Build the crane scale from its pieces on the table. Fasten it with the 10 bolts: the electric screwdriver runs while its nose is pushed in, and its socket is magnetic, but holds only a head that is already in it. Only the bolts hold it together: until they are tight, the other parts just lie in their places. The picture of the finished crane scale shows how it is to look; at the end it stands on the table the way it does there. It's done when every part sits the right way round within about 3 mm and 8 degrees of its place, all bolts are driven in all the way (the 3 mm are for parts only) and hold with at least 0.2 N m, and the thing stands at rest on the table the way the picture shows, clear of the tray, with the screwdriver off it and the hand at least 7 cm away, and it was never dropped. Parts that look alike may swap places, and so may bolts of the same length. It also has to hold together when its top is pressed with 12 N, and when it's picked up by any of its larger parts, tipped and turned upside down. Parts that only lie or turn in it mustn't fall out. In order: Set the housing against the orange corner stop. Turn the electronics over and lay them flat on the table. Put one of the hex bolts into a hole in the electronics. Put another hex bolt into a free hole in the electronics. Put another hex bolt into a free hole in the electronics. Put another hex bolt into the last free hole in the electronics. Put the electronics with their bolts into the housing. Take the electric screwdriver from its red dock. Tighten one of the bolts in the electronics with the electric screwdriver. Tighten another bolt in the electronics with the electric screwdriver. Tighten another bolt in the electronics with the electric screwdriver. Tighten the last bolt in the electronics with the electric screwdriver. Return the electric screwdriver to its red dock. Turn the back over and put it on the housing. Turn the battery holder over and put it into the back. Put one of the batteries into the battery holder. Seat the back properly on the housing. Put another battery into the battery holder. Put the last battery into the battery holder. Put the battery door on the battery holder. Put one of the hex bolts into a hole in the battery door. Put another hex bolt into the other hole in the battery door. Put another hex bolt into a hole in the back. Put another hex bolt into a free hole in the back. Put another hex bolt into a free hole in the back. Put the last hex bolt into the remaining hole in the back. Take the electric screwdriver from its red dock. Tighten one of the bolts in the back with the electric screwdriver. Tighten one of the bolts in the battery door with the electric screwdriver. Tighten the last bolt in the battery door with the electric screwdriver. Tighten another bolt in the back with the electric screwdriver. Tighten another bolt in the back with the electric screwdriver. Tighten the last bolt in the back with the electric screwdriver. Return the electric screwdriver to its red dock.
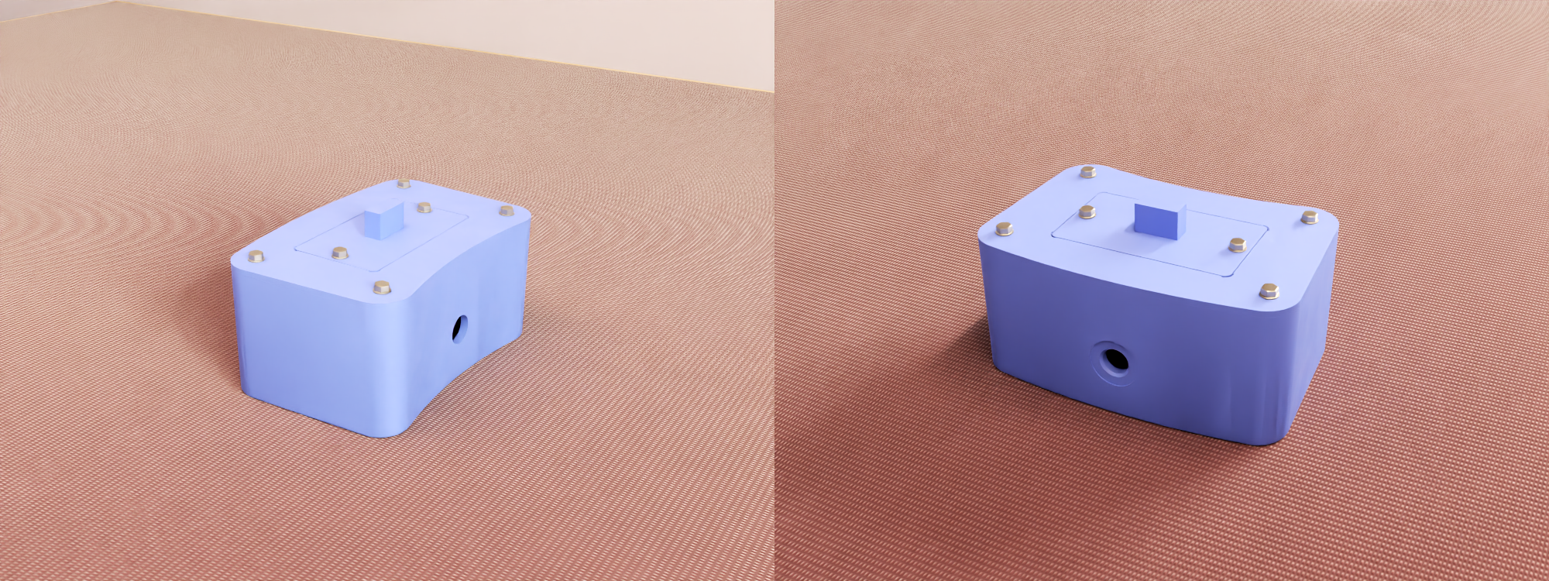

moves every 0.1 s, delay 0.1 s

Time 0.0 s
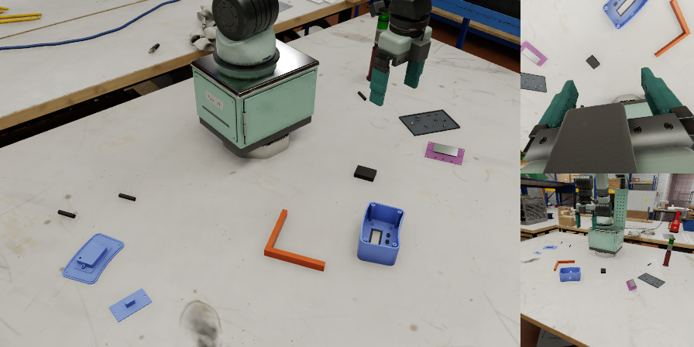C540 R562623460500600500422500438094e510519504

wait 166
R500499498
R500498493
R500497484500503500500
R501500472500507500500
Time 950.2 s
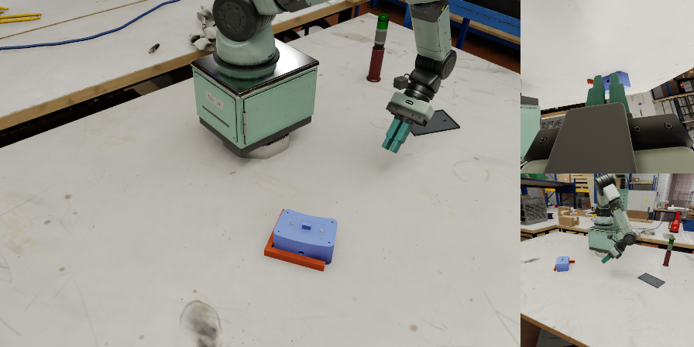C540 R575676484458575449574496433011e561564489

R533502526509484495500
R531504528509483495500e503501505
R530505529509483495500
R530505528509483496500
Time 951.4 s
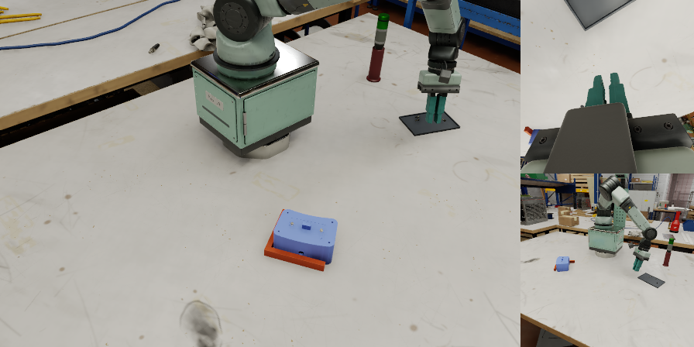C540 R612681522500597474600499499011e566570495

R522507536511483501500
R521508535510484502500e509525502
R521511537510484502500
R522516541509484503500
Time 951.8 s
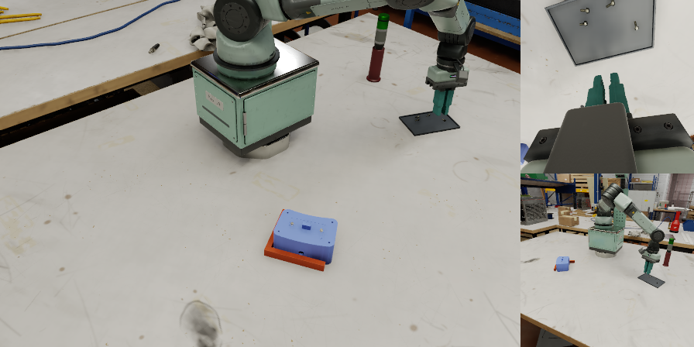C540 R622684537502599489597500524011e570579497

R520519540507487503500
R515521531505491502500
R509520519503496500500
R504518510
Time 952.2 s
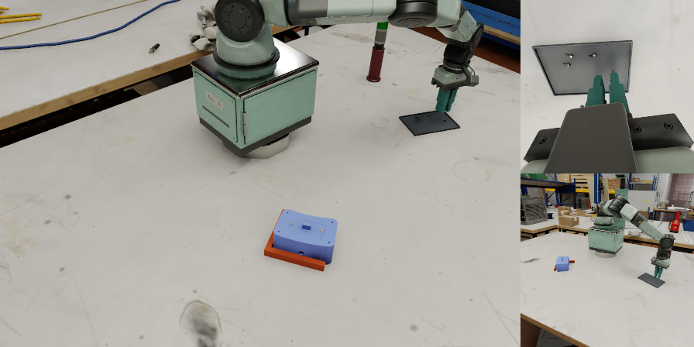C540 R629692551499600499592501540011e576593504

R501512504
R501506501500500500500
R500501500
hold
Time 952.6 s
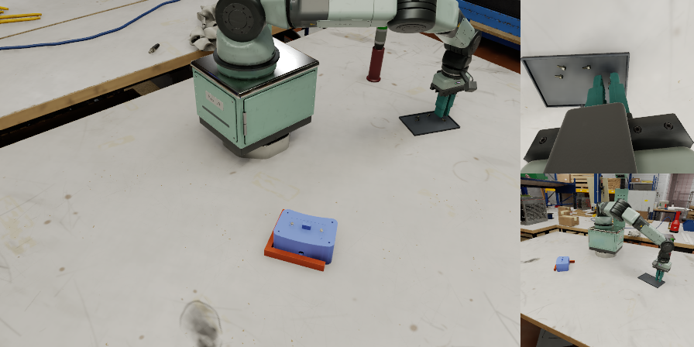C540 R630697553500600500592501540011e577597507

hold
hold
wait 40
R501501498
R505501490
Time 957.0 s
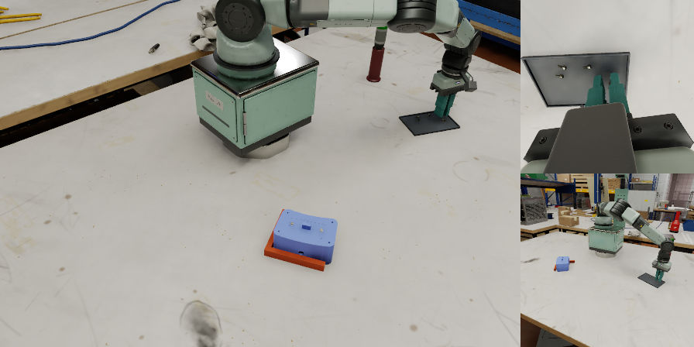C540 R630697553500600500592500540011e577597507

R508502483
R508503484e498507490
R505504489
R502505495500499500500
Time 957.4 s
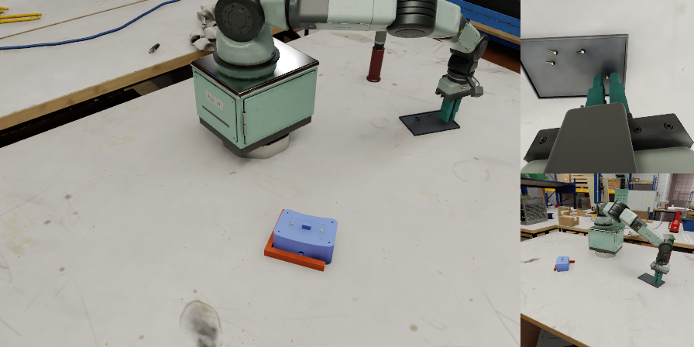C540 R633698547500600500592501540011e577599504

R501505498
R500505499
R500504500
hold
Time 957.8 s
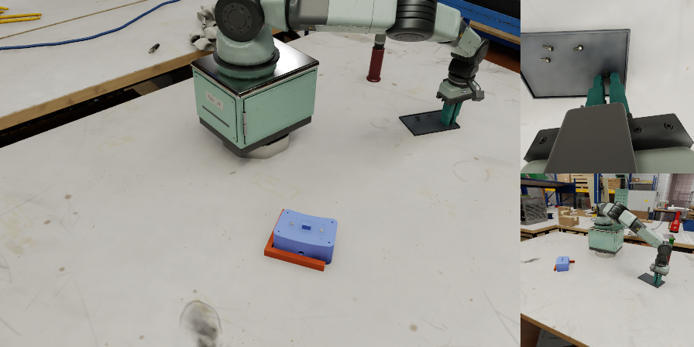C540 R633700546500600500591501541011e577601504

hold
R500500500500500499496
hold
R500500500500500500496
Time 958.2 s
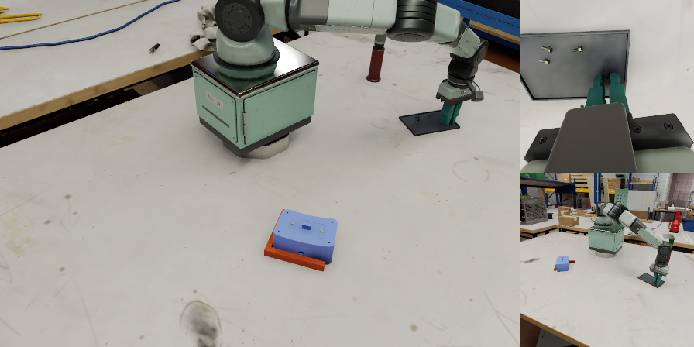C540 R633700547500600500591500541006e577601504

R500500500500500500497
hold
hold
hold
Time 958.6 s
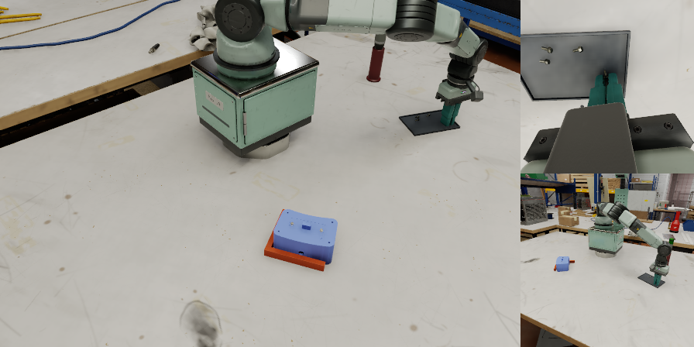C540 R633700547500600500591500541006e577601504

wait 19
R500498500
R500492500
R499483499500501500500
R494472494499503500500
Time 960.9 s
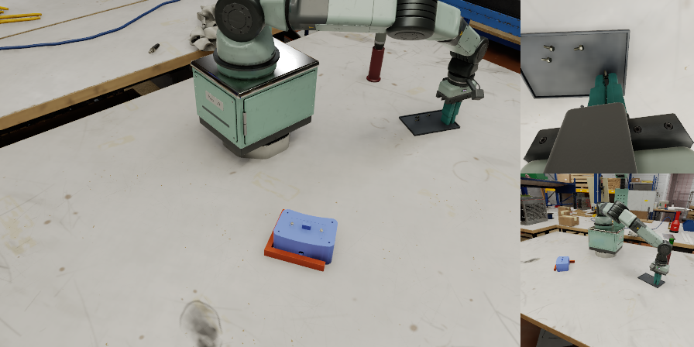C540 R633698547500600500591500541006e576600503

R487468485497505499500
R479468474493509498500
R474474467491513497500e485460484
R475482465490514498500
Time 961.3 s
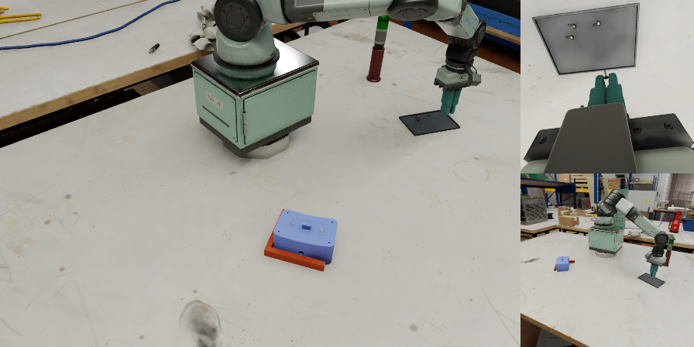C540 R626685539503600493595500531006e573586498

R476487465489515498500
R475489466488515499500
R473491467488515499500
R472493466489515500500e491482498
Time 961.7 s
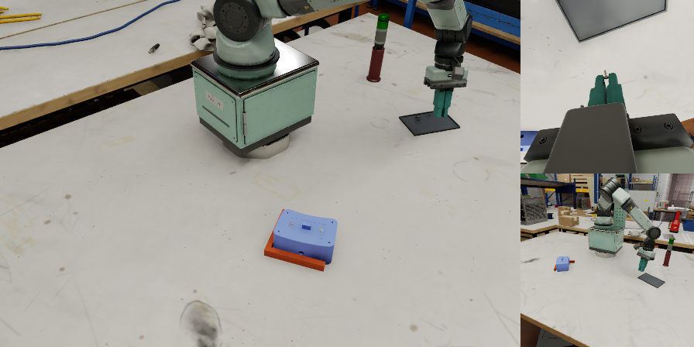C540 R616679524502597476600500510006e568572495

R472494467489515501500
R472494466488516501500
R472494467488516501500
R473494468489515502500e495493498
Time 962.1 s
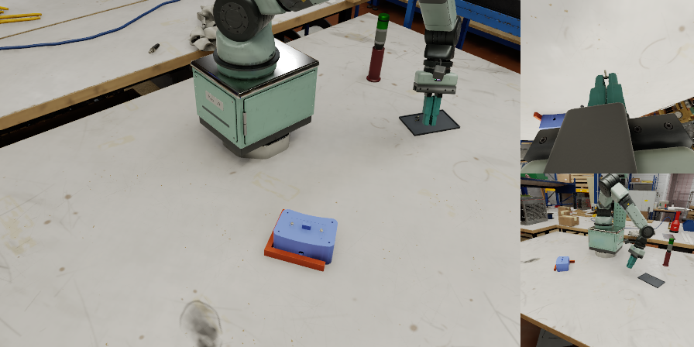C540 R604677510495592460599500487006e564565495

R473495468489515503500
R472497466489515504500
R472498468489515505500
R473498469489515505500
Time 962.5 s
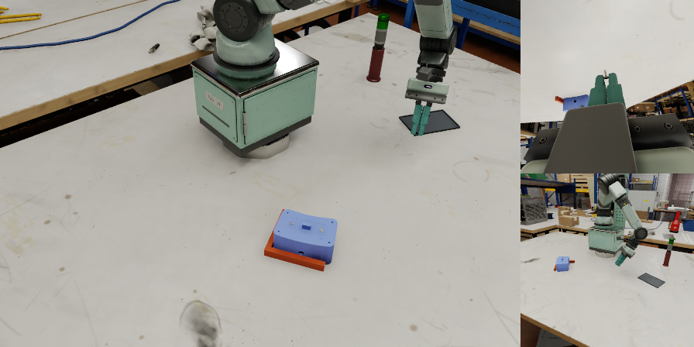C540 R592675496481584449594500465006e562562494

R473497469490515505500e499505492
R472497468490515506500
R471498468490515506500
R471497470490515507500
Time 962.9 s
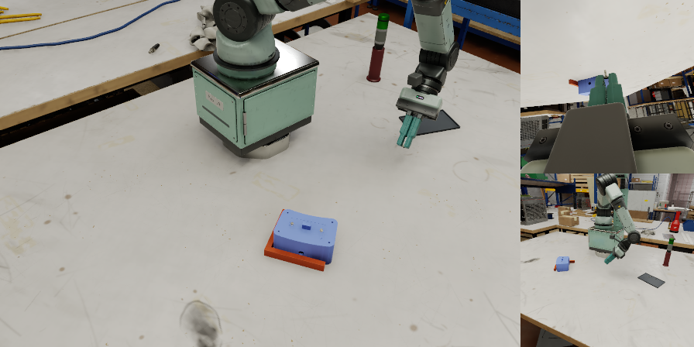C540 R580674482462573443584500445006e562564491

R471496471491515507500
R472497471492515508500
R472498470492515508500e498512483
R473498470492515509500
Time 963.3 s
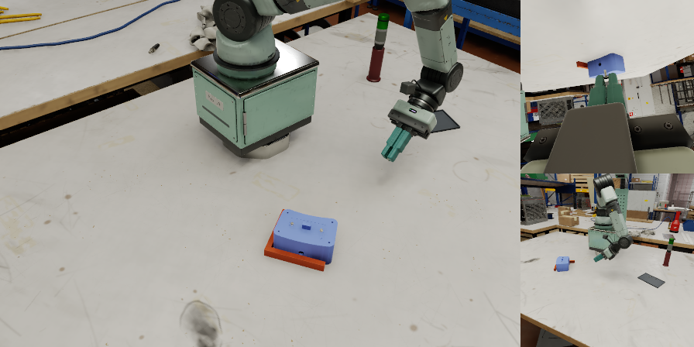C540 R568673469443561445569501428006e561567487

R473498470493515509500
R473498470493516509500
R473499472494515509500
R471501471494515510500
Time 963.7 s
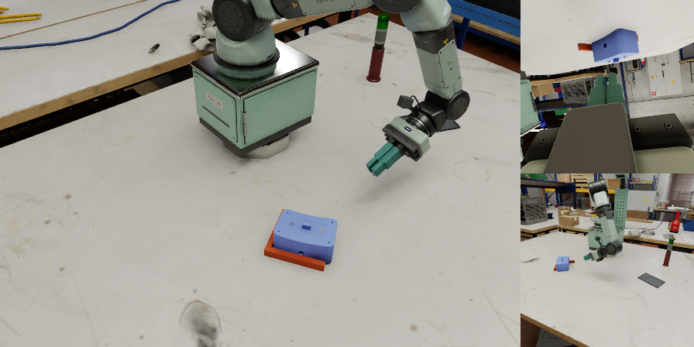C540 R556672457424547455551500414006e560573480

R471503472495515511500
R471503470496515511500e493526477
R471504468496513510500
R471507467497511508500
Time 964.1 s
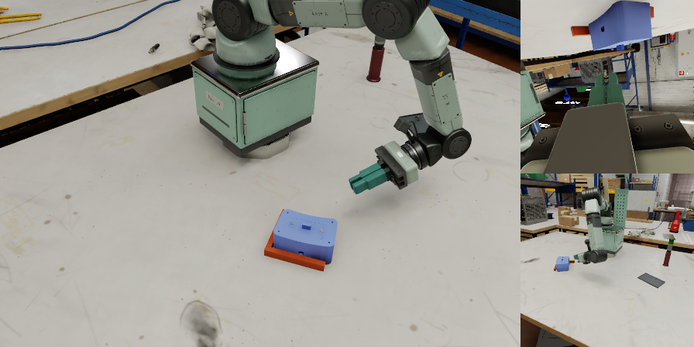C540 R544673444410531471531501405006e558582471

R474510470498508506500
R481511479499504503500
R488512488
R495511495500500500500
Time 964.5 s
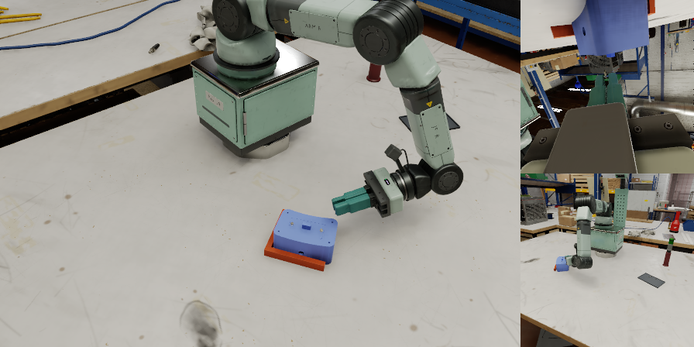C540 R534677433405524480521500402006e554591463

R498508498
hold
R500502500
hold
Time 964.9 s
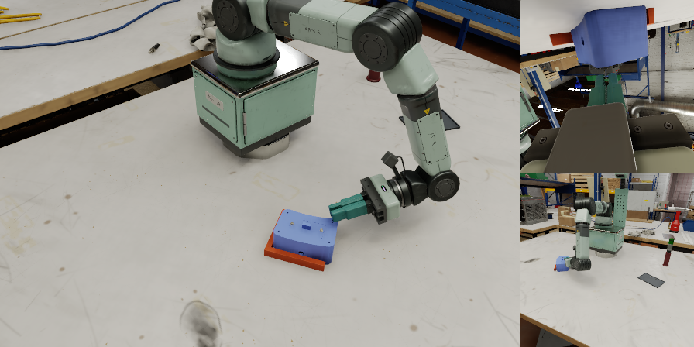C540 R533680432405524480521500402006e554594463

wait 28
R500501500
R500503500
R500504500
R500503499
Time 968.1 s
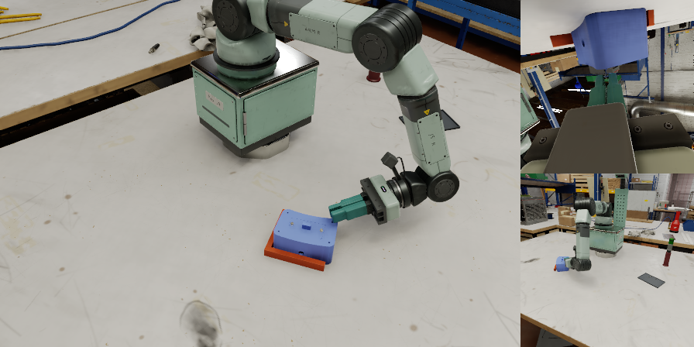C540 R533681433405524480521500402006e554595463

R501502499
hold
hold
R500501501
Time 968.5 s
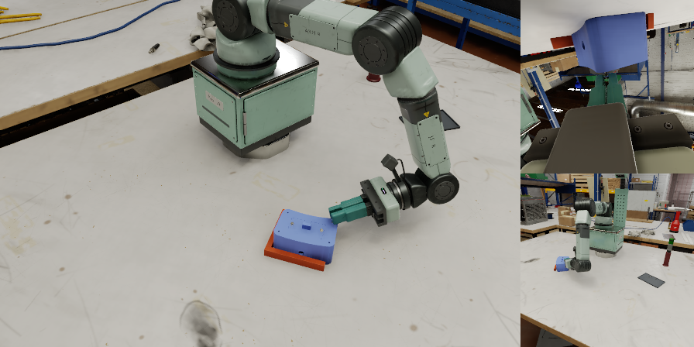C540 R533681432405523480521500402006e554596463

R499501501
R498500501
hold
R499500499
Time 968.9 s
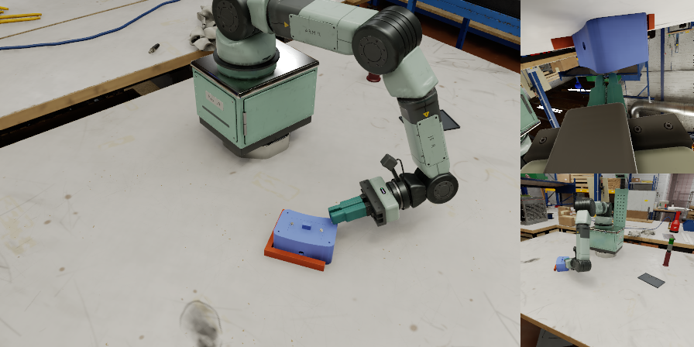C540 R533681433405524480521500402006e554596463

R500500498
R501500499
hold
R500500501
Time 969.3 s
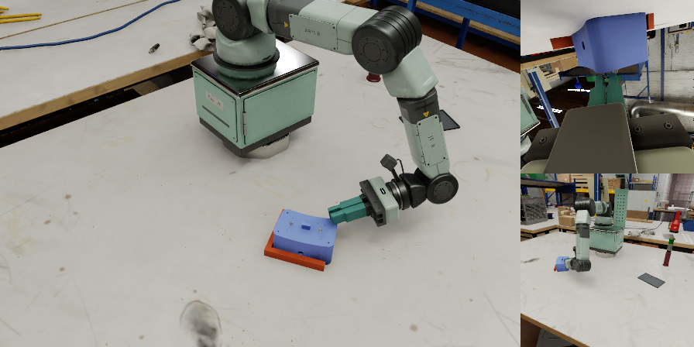C540 R533681432405524480521500402006e554596462

hold
R500500500
R500501499
hold
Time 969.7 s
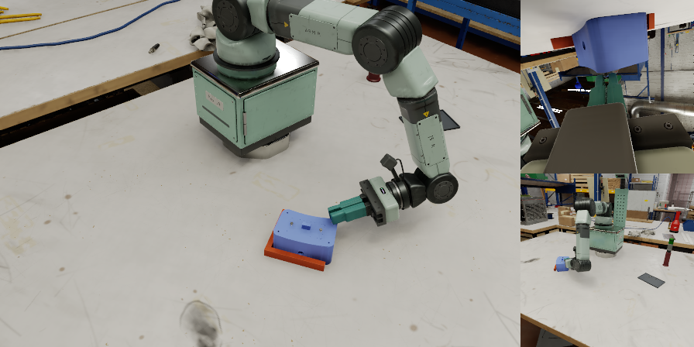C540 R533681432405524480521500402006e554596463

R500501500
hold
hold
hold
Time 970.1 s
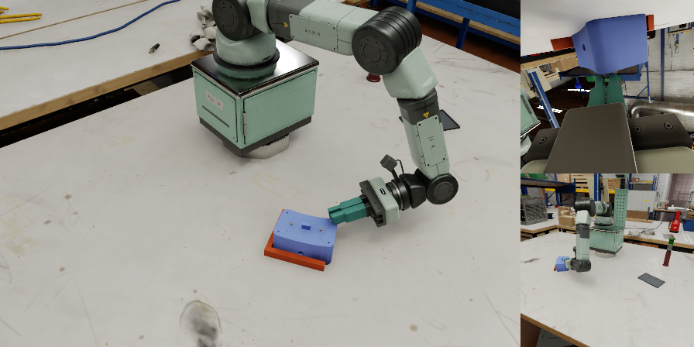C540 R533682432405524480521500402006e554596462

hold
hold
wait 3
R500501500500500500505
hold
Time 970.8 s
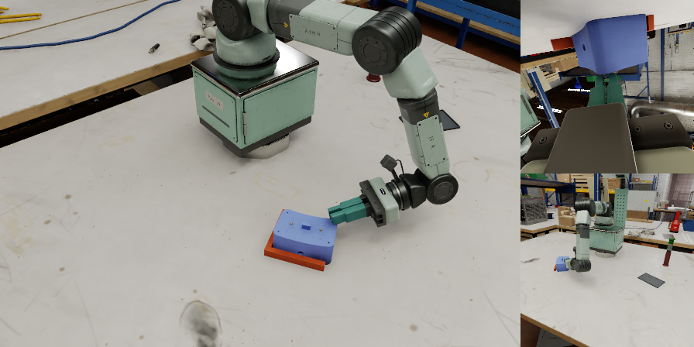C540 R533682432405524480521500402006e554596462

hold
hold
hold
hold
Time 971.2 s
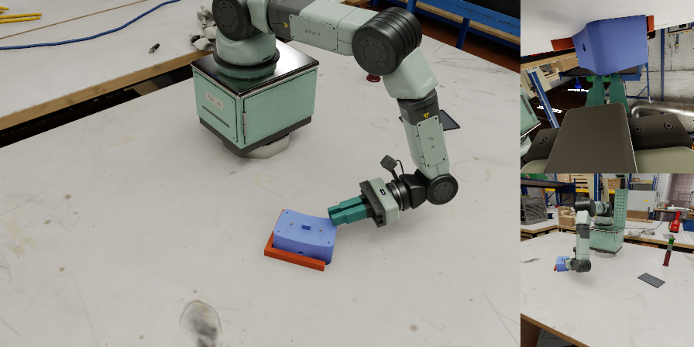C540 R533682432405524480521500402011e554596462

hold
hold
hold
hold
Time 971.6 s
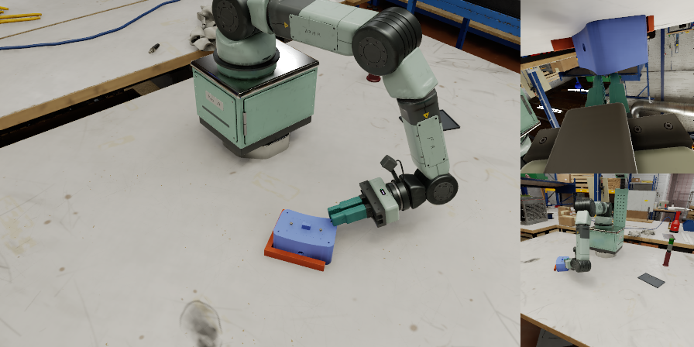C540 R533682432405524480521500402011e554596462

hold
hold
hold
hold
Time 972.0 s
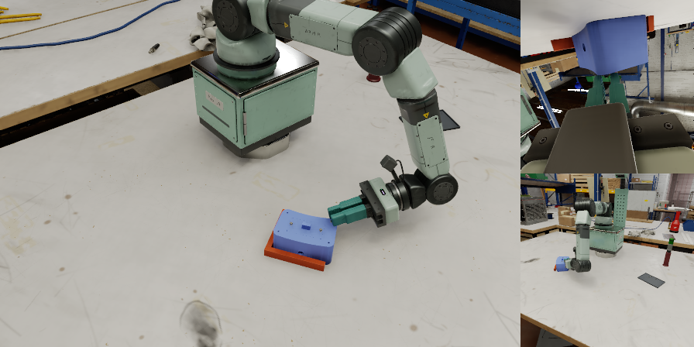C540 R533682432405524480521500402011e554596462

hold
hold
hold
hold
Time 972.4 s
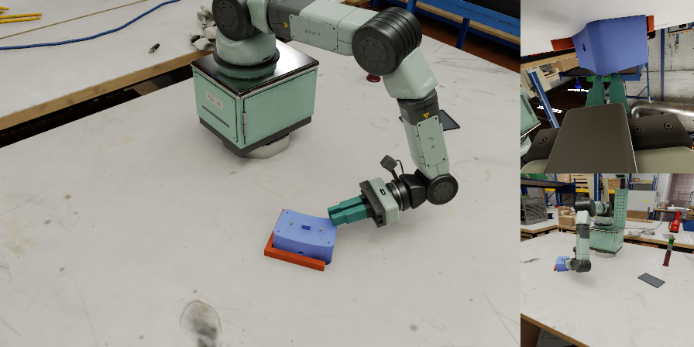C540 R533682432405524480521500402011e554596462

hold
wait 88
R500496500
R500490502e497491498
R508486513500503499500
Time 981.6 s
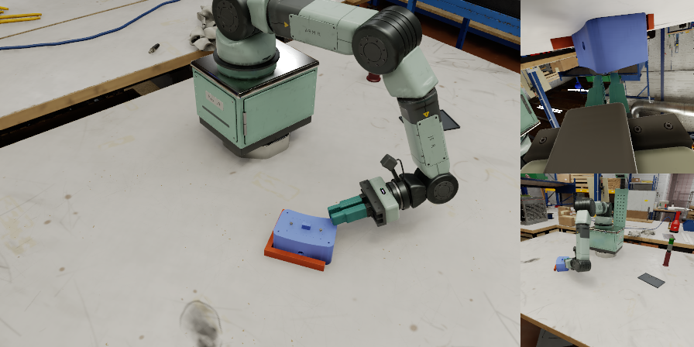C540 R533681432405524480521500402011e554596463

R518484526500506497500
R524487536501511495500
R523491538500515493500
R520496536500517492500
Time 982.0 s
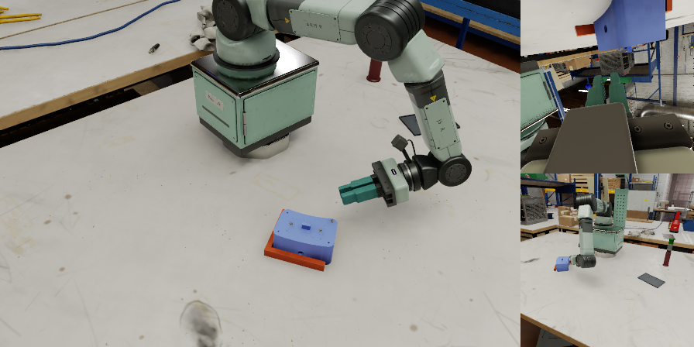C540 R540675444405529491510500400011e555590465

R519498533499518491500
R518500529499519492500
R519500528498519492500
R519501528497518492500e493493495
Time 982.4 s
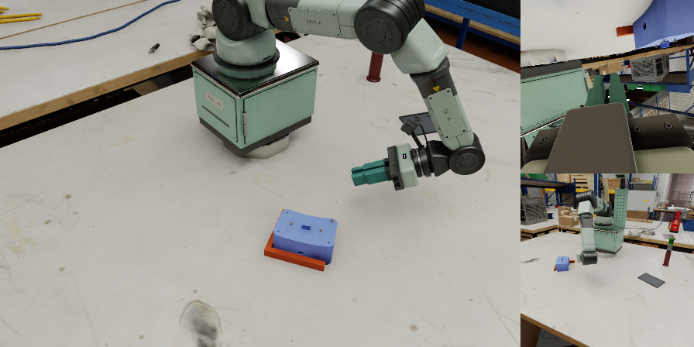C540 R548674458410540515483498401011e554586465

R519501528497518492500
R518501529497519492500
R519501530496518492500
R519501528495518492500
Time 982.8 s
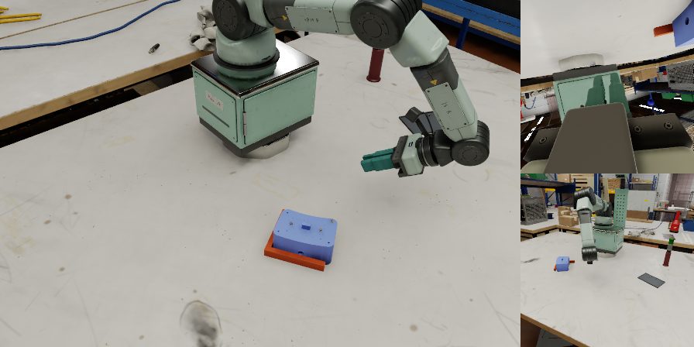C540 R556675470422552535458497409011e552583464

R518501527495518493500
R519500527495519493500
R520500528495518493500
R520500526494518494500
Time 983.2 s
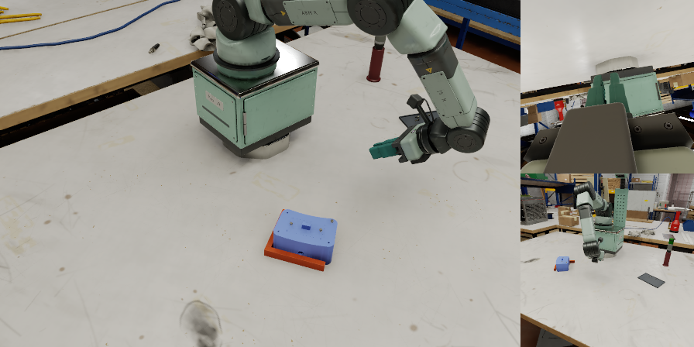C540 R565675482439562549435496424011e550577464

R519501525493518495500
R519502526493518495500
R520503527492518495500
R520503527492518496500
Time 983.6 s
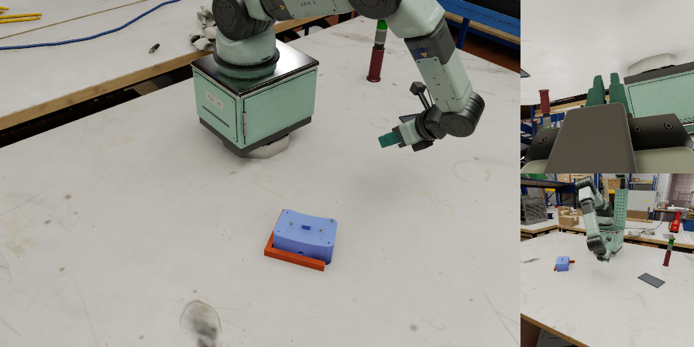C540 R573676493457571556417494444011e548570466

R520502526492518496500
R520502525492518497500
R521503525492518498500
R522503526492518498500
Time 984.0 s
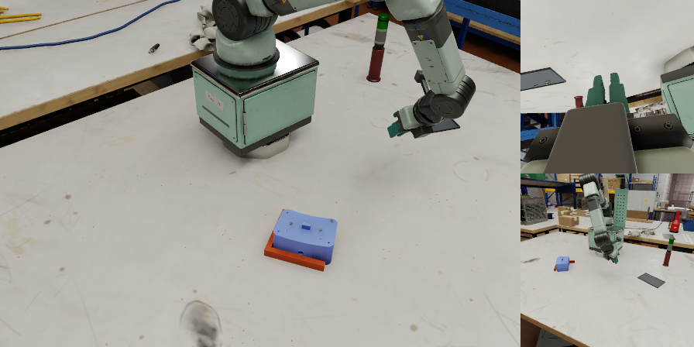C540 R582677504475580555405493468011e549564471

R520502525492517498500
R519502524491518499500
R518502523491518500500
R519502524492518500500
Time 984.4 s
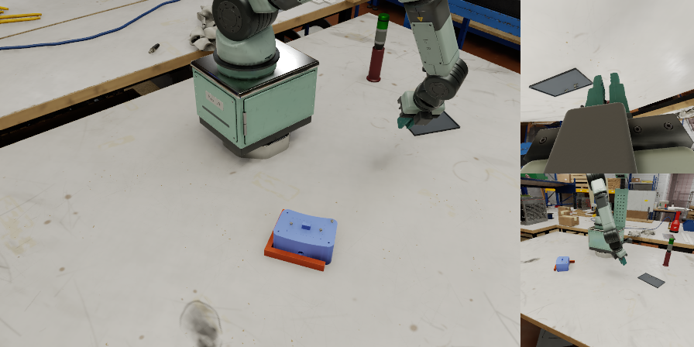C540 R590678515490587549400492495011e552559480

R519504523492517501500
R520504524491518502500
R518504523492517502500
R517504525492518502500
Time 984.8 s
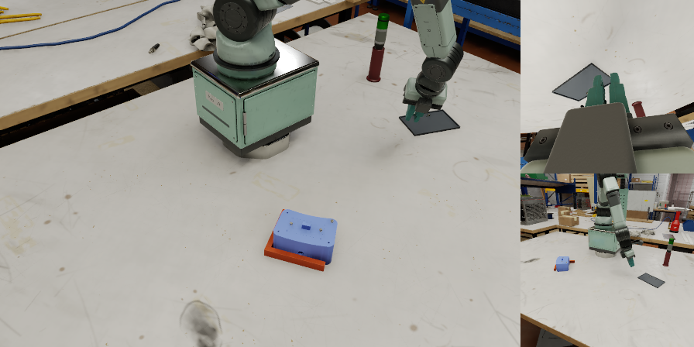C540 R598679525500592539403490523011e557555493

R517504524492518503500
R518504525492517504500
R518505524493517505500
R516506523493518505500
